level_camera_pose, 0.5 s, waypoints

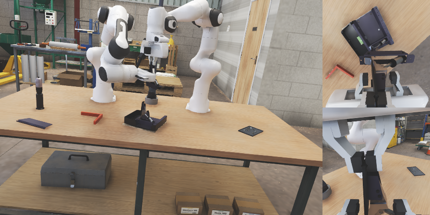R -38 216 1289, 77 2 64, 63 5 -77, 42. L -31 158 1306, 2 100 -3, 64 -4 -77, 3. Camera 527, 3 30 95, 99 -10 0
R491554572577502564563505423042 L492540576502600497564496423003

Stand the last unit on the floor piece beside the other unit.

R479554563577502564563506423042 L492540577503600497565496424000
